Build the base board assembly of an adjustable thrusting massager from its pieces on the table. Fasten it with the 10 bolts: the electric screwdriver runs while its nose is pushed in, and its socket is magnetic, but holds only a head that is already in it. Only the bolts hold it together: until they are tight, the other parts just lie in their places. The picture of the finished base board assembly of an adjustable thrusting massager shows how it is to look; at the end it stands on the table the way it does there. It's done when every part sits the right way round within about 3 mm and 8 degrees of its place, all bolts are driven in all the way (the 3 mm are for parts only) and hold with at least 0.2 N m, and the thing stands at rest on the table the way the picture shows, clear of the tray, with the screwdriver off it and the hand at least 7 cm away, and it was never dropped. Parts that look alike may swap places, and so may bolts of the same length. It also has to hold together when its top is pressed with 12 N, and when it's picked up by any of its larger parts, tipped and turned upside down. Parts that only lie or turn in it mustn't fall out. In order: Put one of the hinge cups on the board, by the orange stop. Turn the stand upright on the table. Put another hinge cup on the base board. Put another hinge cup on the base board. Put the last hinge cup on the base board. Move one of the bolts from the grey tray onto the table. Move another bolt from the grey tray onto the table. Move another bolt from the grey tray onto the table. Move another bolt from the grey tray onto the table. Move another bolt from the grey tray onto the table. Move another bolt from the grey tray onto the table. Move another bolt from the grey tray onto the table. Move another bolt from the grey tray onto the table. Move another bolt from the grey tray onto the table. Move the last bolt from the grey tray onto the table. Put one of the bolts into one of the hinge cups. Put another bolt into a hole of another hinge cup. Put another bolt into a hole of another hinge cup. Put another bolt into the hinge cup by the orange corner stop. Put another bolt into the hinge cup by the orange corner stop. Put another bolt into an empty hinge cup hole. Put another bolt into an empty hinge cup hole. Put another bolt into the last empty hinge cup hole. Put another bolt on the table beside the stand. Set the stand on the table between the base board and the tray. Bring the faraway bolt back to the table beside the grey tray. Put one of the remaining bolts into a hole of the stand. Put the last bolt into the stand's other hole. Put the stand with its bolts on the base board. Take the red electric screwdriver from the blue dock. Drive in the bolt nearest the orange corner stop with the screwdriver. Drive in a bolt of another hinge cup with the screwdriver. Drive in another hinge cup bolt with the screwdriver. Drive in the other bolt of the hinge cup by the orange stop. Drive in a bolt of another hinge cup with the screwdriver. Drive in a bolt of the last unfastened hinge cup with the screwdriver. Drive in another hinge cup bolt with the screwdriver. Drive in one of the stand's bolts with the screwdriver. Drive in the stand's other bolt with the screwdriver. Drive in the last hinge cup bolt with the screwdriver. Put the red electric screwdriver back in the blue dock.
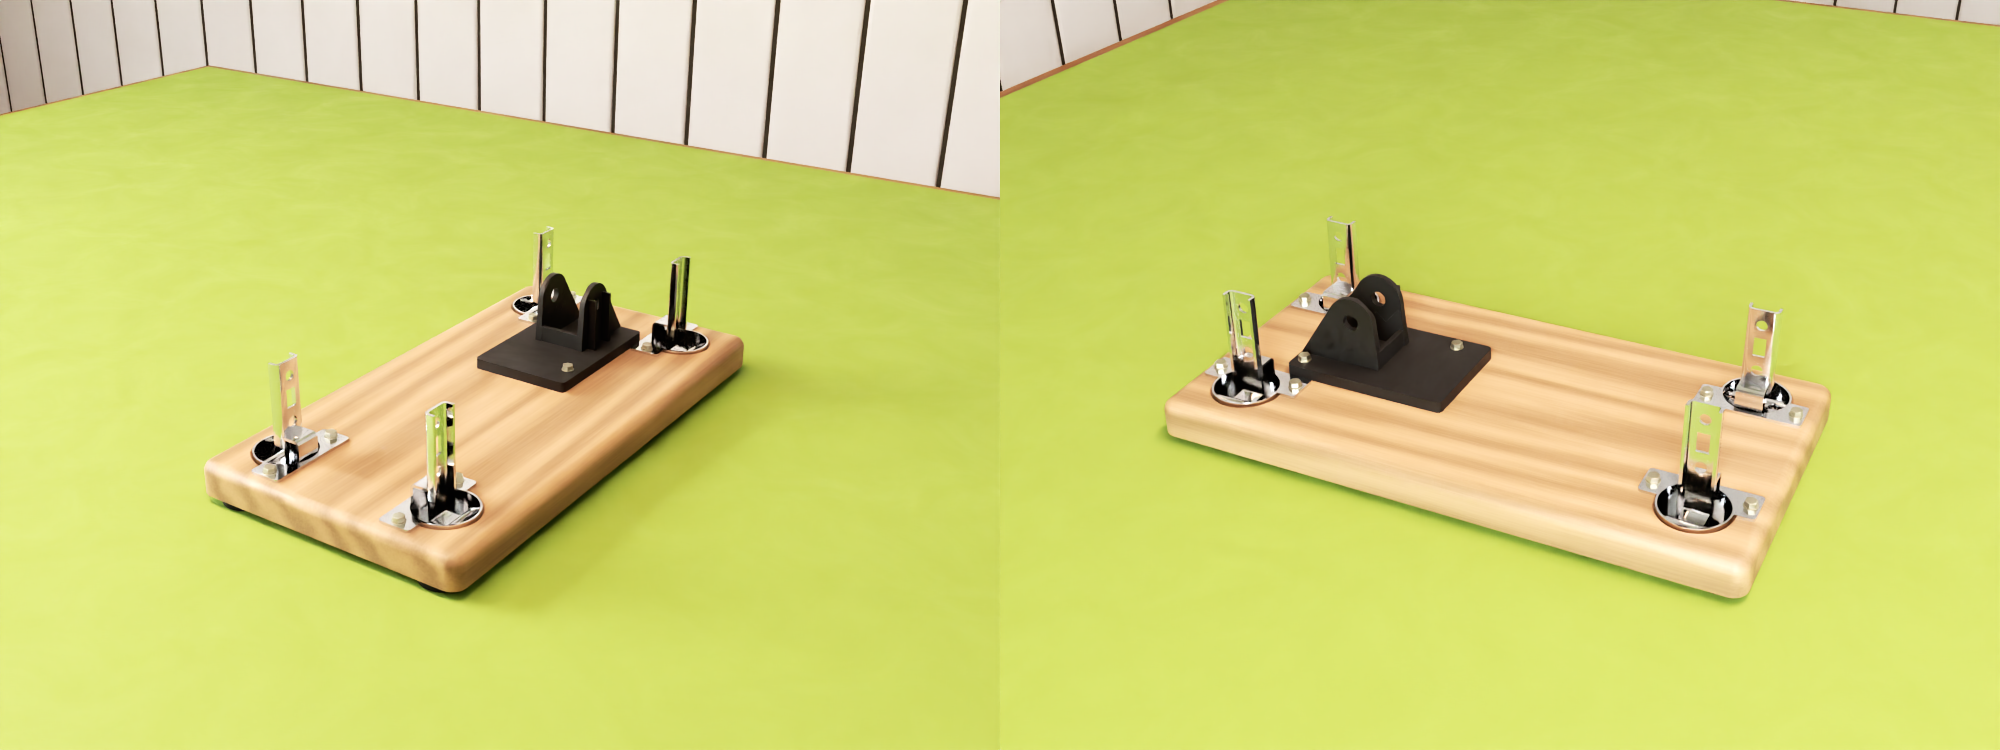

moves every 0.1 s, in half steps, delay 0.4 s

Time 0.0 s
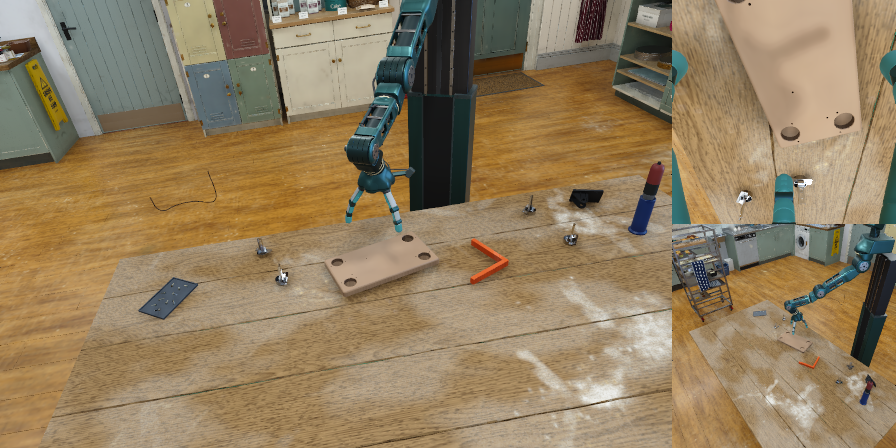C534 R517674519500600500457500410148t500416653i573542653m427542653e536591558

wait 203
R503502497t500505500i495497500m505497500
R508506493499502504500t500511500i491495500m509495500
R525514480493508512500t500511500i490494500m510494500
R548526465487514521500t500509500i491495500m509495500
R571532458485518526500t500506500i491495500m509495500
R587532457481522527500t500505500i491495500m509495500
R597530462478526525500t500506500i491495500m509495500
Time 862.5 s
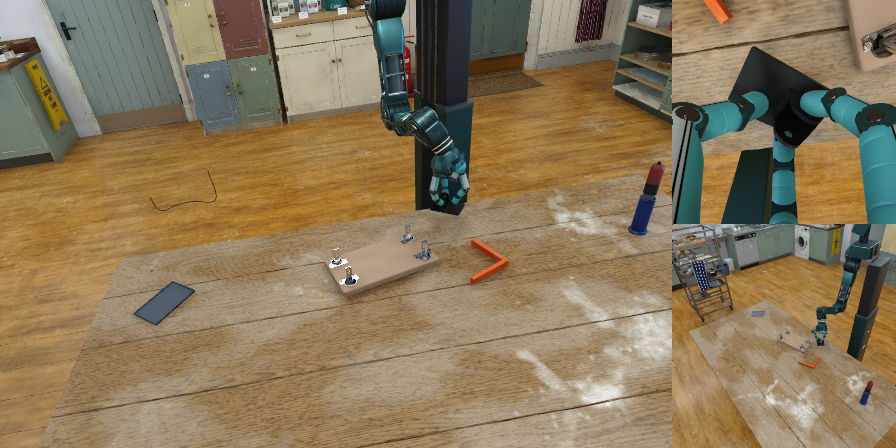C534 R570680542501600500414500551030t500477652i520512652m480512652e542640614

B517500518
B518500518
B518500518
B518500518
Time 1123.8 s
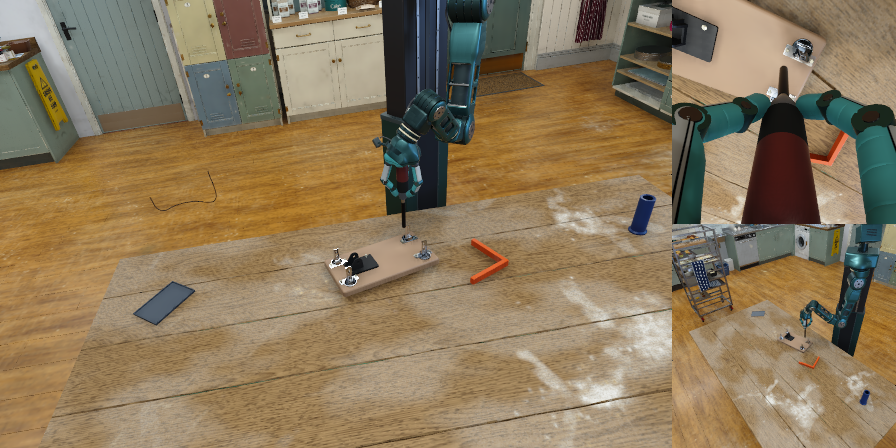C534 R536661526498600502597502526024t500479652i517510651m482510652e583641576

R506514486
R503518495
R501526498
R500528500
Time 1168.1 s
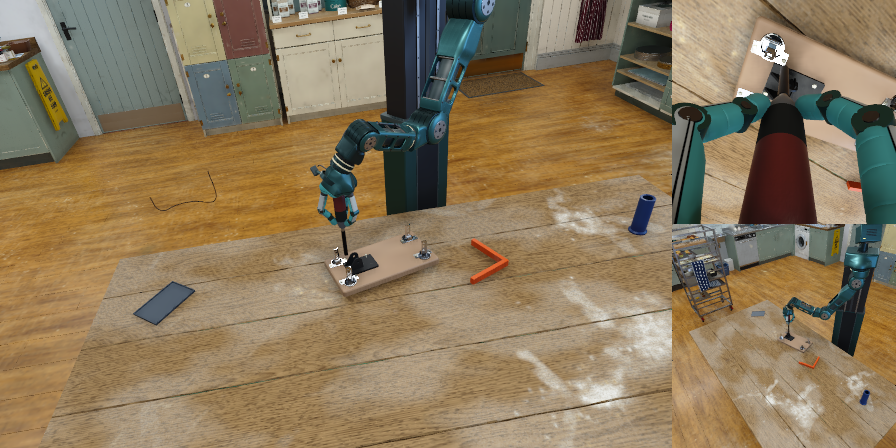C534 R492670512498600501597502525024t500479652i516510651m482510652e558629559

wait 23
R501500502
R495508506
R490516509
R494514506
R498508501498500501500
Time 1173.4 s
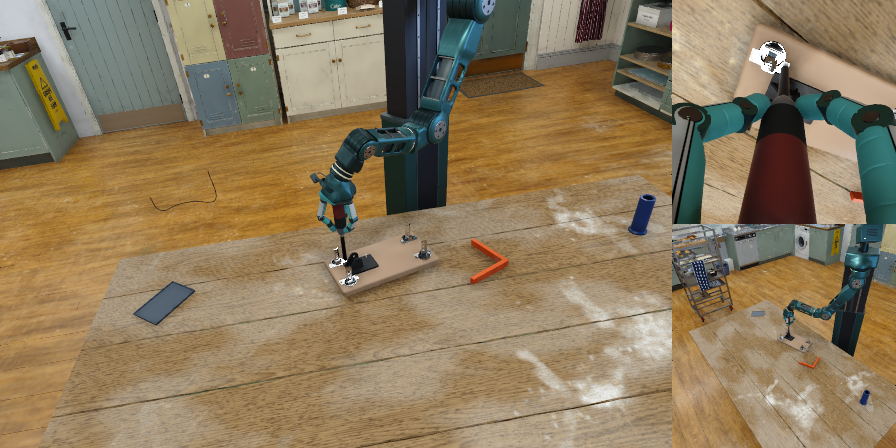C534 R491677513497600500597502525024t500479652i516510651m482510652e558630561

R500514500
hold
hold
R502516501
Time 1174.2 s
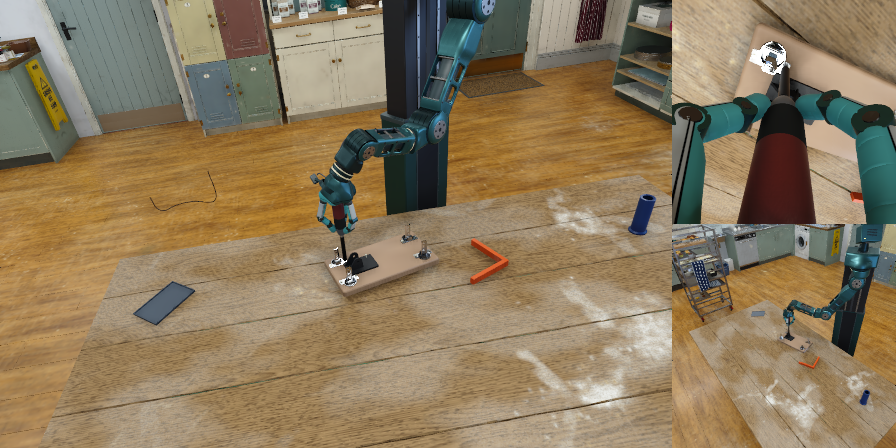C534 R491677513498600500597502525024t500479652i517510651m482510652e558630561

R501516502
hold
hold
hold
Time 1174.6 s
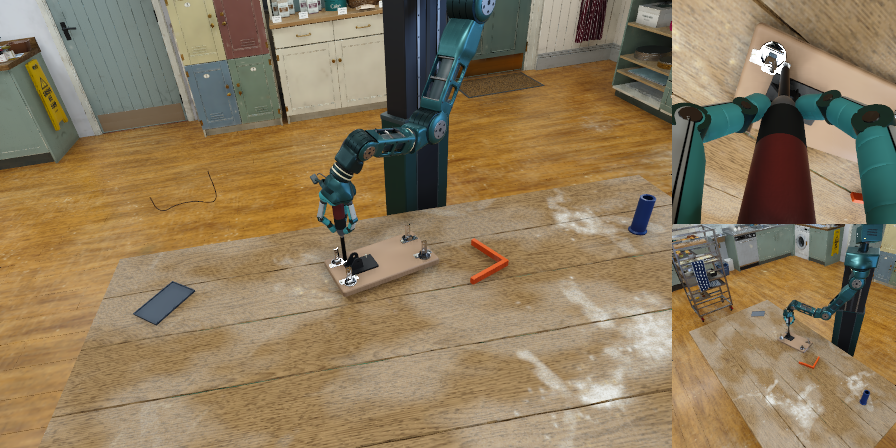C534 R491677513498600500597502525024t500479652i517510651m482510652e558630561

hold
hold
hold
R502516501
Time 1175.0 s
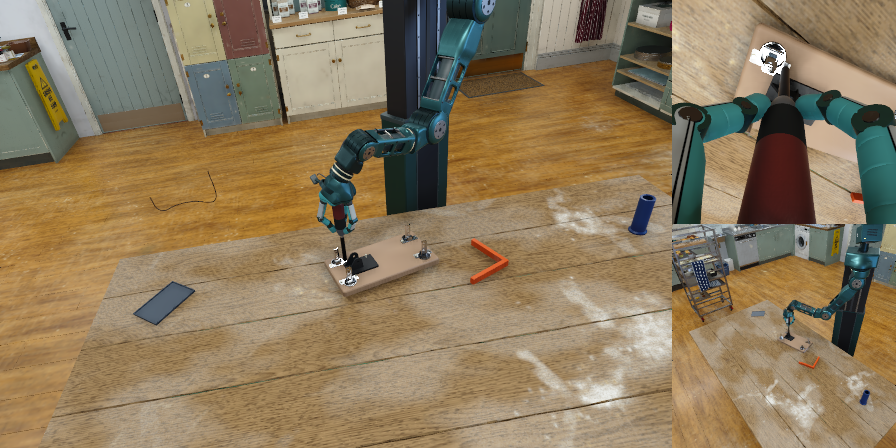C534 R491677513498600500597502525024t500479652i516510651m482510652e558630561

hold
hold
R500516500
hold
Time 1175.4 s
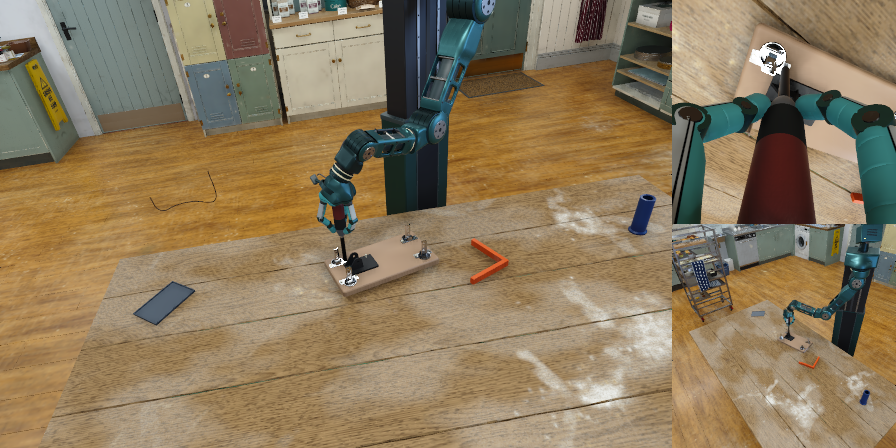C534 R491677513498600500597502525024t500479652i517510651m482510652e558630561

hold
R501516502
hold
hold
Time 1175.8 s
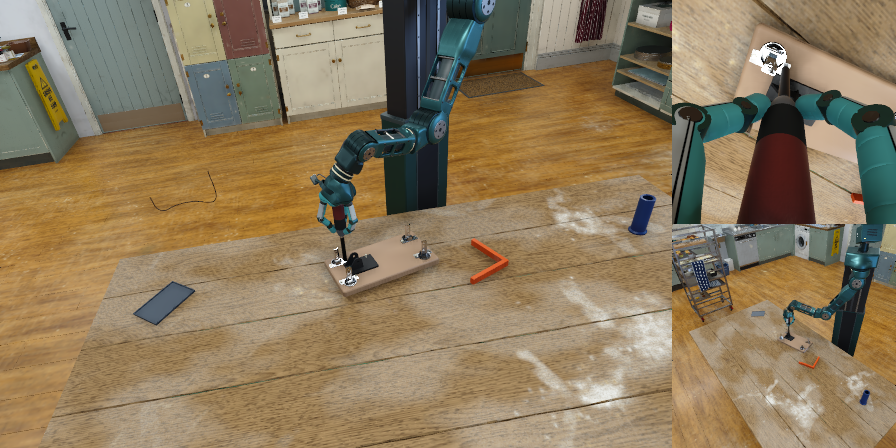C534 R490678513498600500597502525024t500479652i517510651m482510652e558630561

hold
hold
hold
hold
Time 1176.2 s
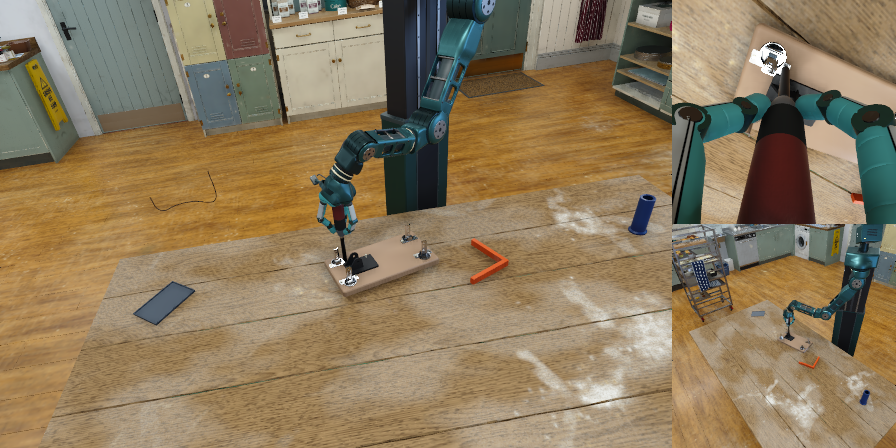C534 R490678513498600500597502525024t500479652i516510651m482510652e558630561

hold
hold
R502516501
R502516501502502499500
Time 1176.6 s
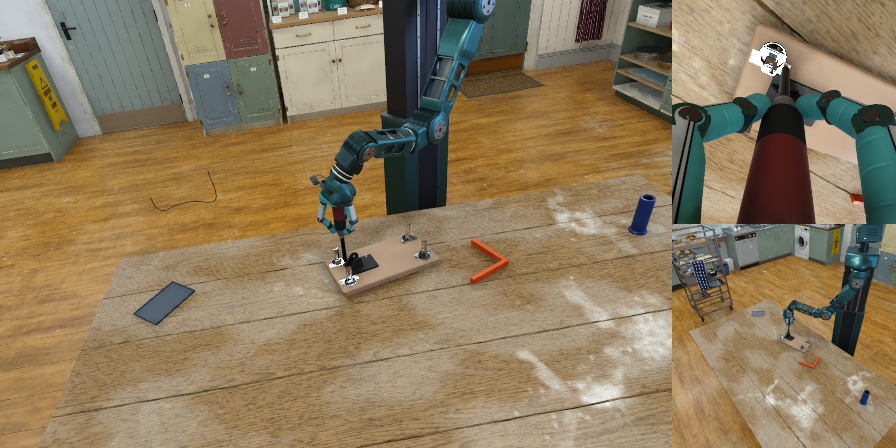C534 R491678513498600500597502526024t500479652i516510651m482510652e558630561

hold
R500516500502500499500
hold
hold
hold
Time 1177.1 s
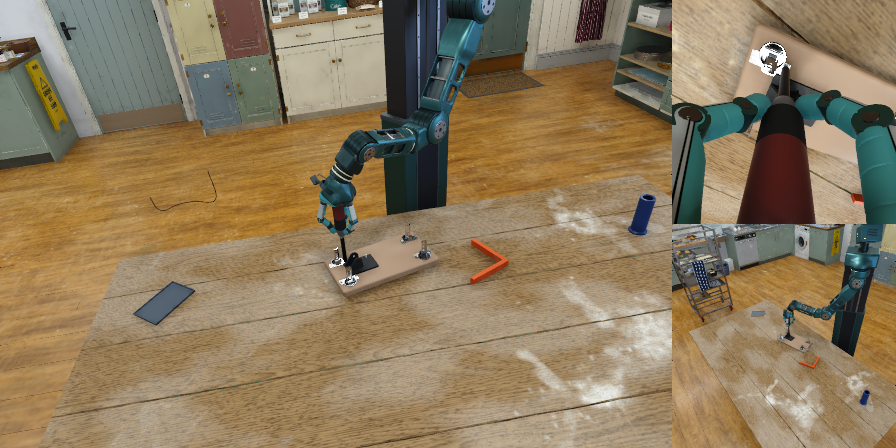C534 R491678513497600500597502525024t500479652i516509651m482510652e558630561

hold
hold
hold
hold
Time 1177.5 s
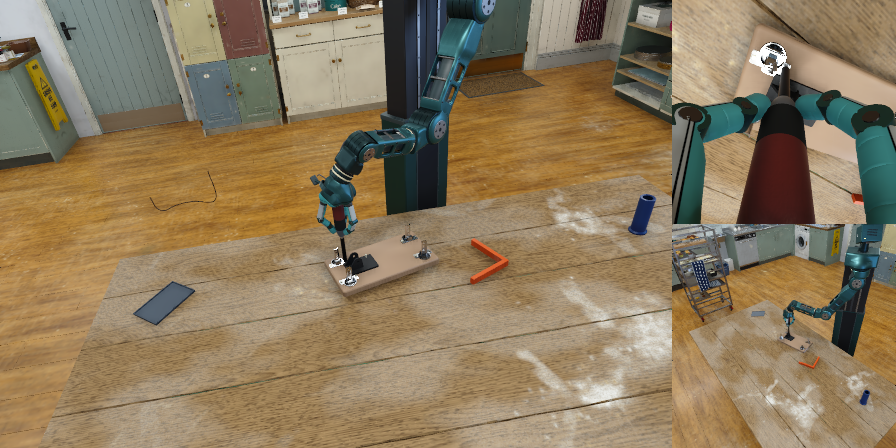C534 R490678513498600501597502525024t500479652i516509651m482510652e558630560

hold
hold
hold
hold
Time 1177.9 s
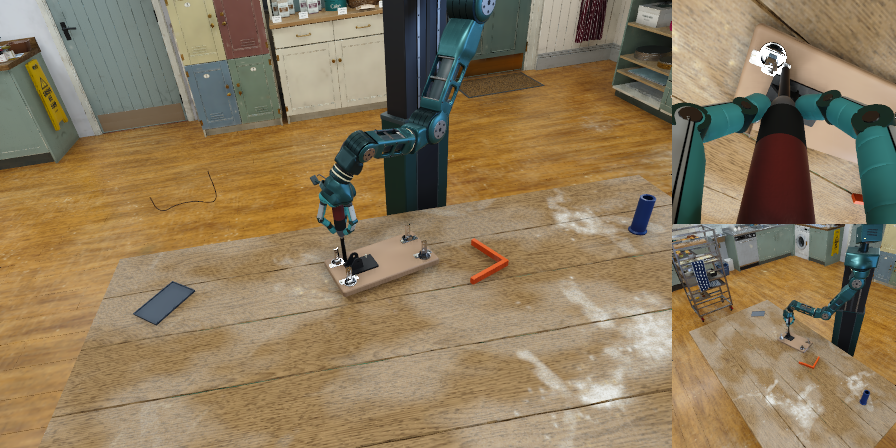C534 R490678513498600501597502525024t500479652i516510651m482510652e558630560

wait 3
R502512501
R502506501
R501502502
R501500502
R501500502
R501498502
R501496502
R501494502
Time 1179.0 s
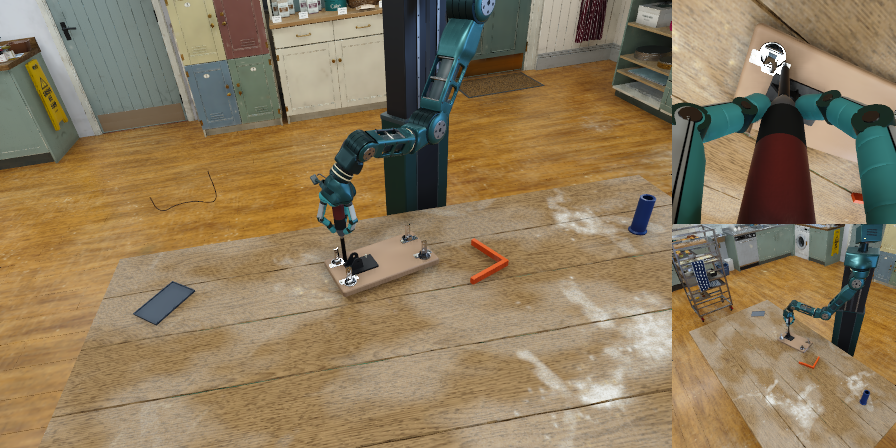C534 R491677513498600501597502525024t500479652i516509651m482510652e558630561

R501490502
R501484502
R501486502
hold
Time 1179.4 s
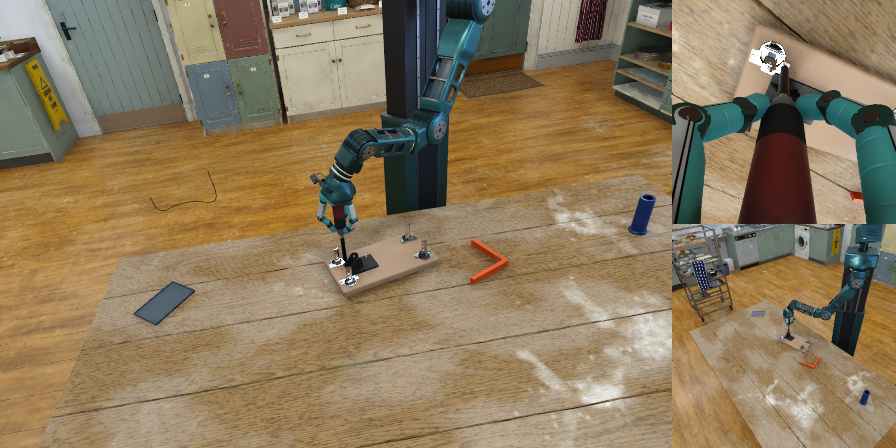C534 R491677513498600501597502525024t500479652i516509651m482510652e558630561

R499498498
hold
hold
hold
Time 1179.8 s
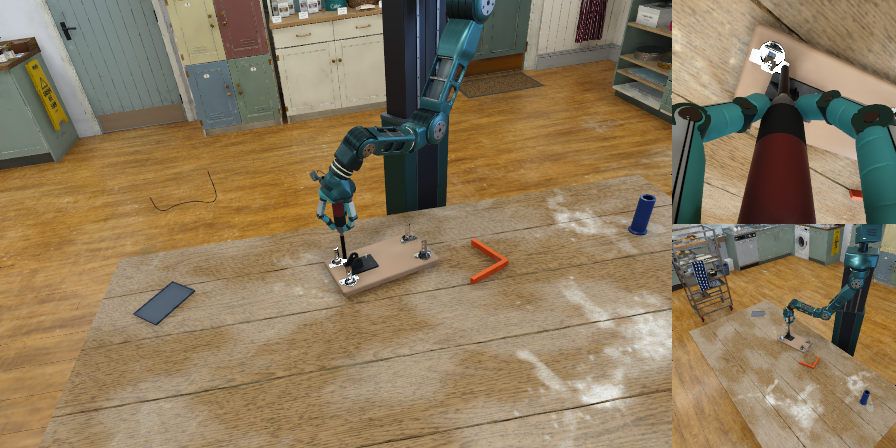C534 R491675514498600501597502525024t500479652i516509651m482510652e558630561

hold
hold
hold
hold
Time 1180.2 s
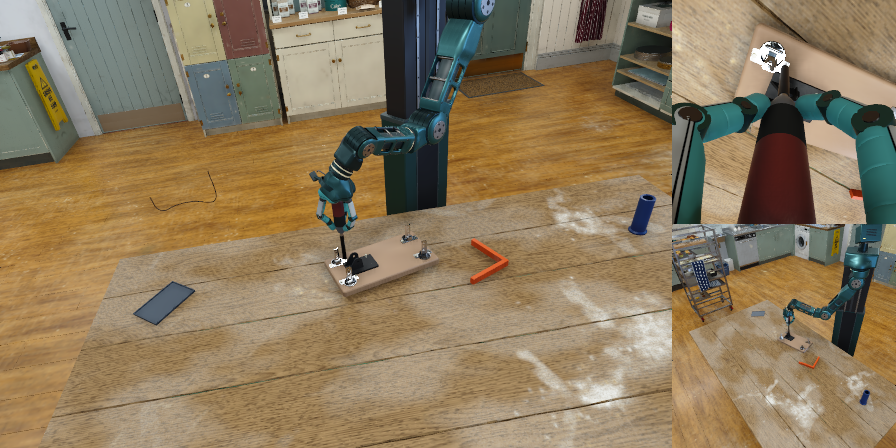C534 R491675513498600501597502525024t500479652i516509651m482510652e558630560

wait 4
R500492500
R500484500
R500470500
R498456501
R500450500
R504456501
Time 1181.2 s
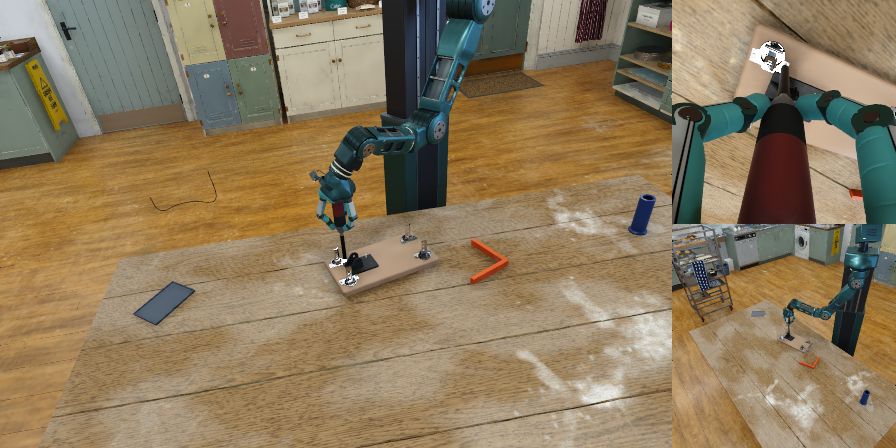C534 R491674513498600501597502525024t500479652i516509651m482510652e558630560

R517470501
R536484502
R549502504
R555518502
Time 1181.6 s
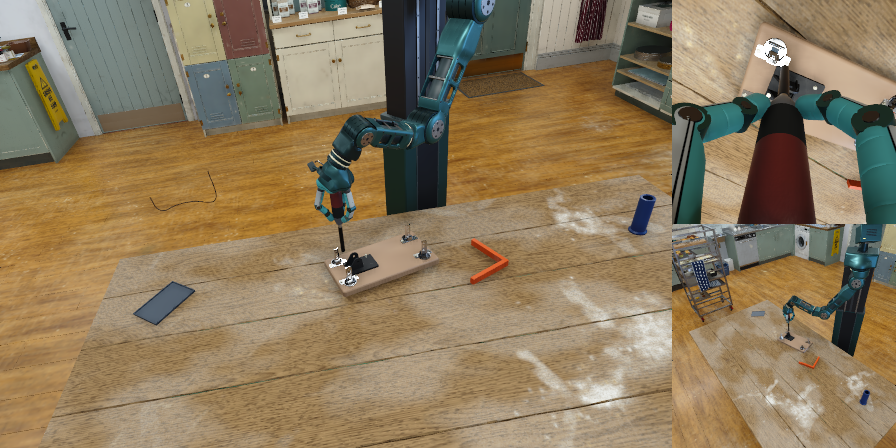C534 R490666513498600501597502525024t500479652i516509651m482510652e556628559

R552526499
R542528500
R530524501
R517514501
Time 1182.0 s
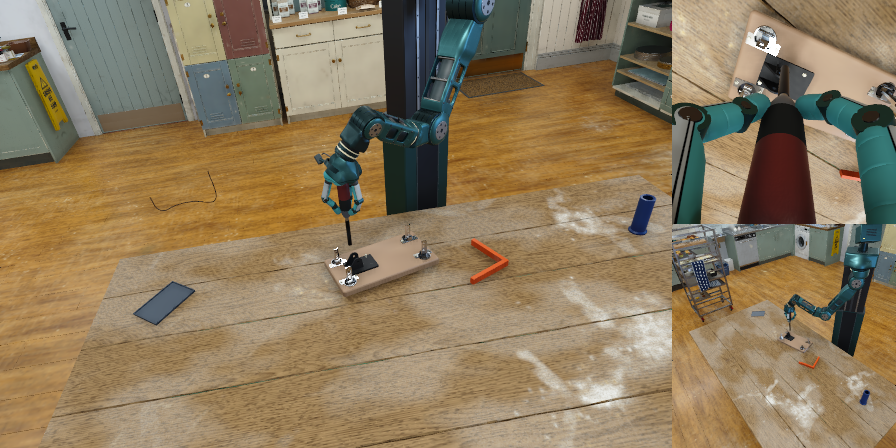C534 R497663514497600501597502525024t500479652i516509651m482510652e560631560

R506506500
hold
hold
hold
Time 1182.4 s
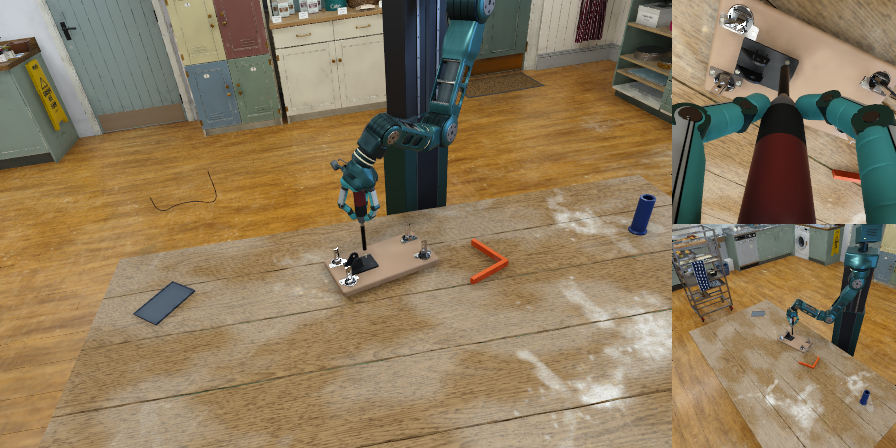C534 R506669514498600501597502525024t500479652i516509651m482510652e567634563

R501498502498500501500
hold
hold
hold
hold
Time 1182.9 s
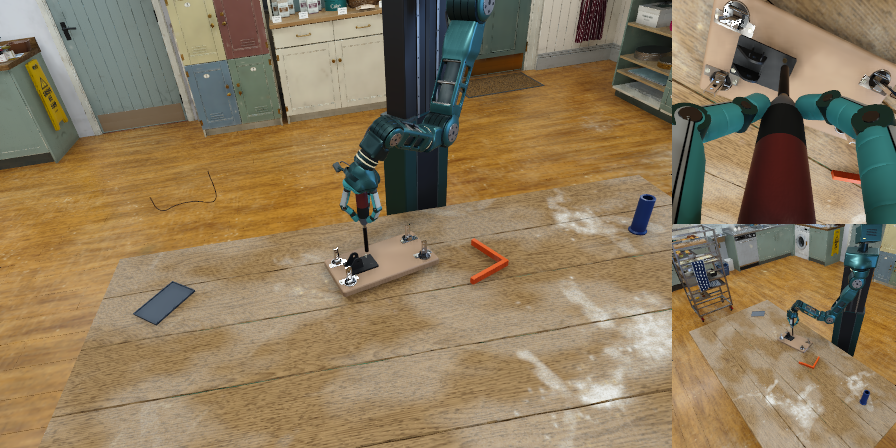C534 R507670514498600501597502525024t500479652i516509651m482510652e567635564

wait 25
R499502502
R494510508
R491514511
R495512506
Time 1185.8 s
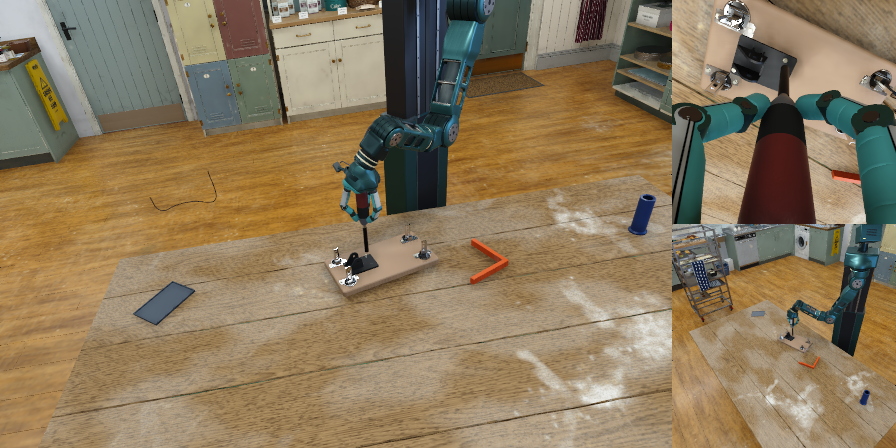C534 R507670514497600500597502525024t500479652i516509651m482510652e568635564

R500508500
R502504499
R502504499
R502504499
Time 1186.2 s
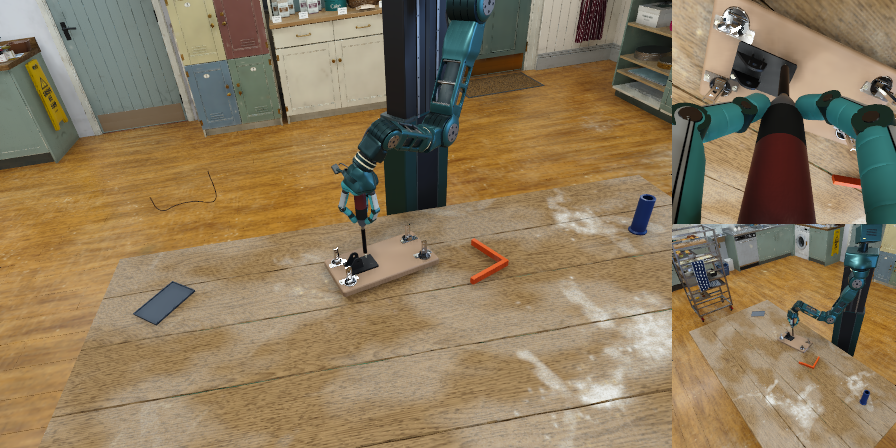C534 R506672515498600500597502525024t500479652i516509651m482510652e568635565

R502504499
R502506499
hold
R500506500
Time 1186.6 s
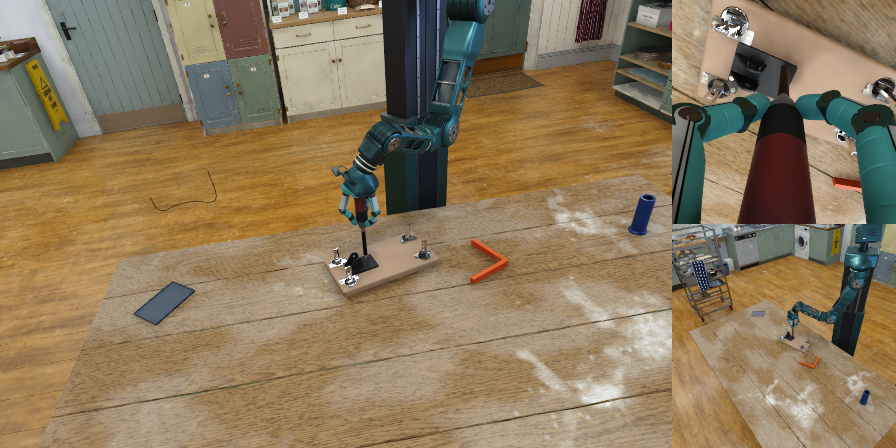C534 R506674515497600500597502525024t500479652i516509651m482510652e568635565

hold
hold
hold
hold
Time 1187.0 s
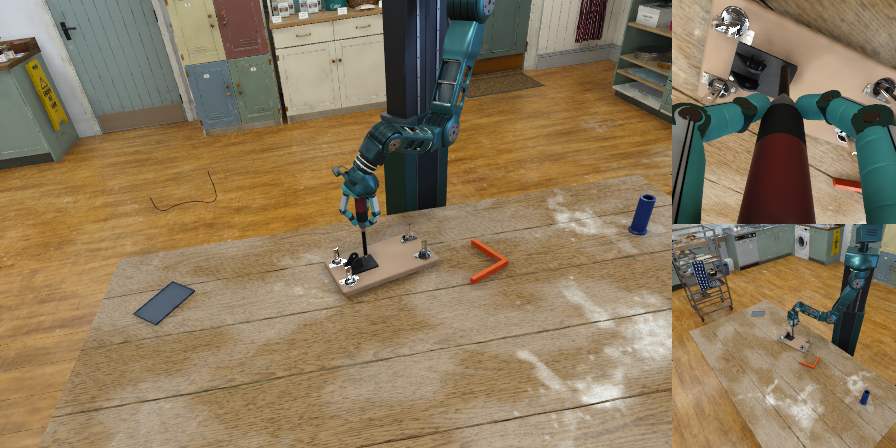C534 R506674515497600500597503525024t500479652i516509651m482510652e568635565

hold
R500506500
R500508500
R502510499
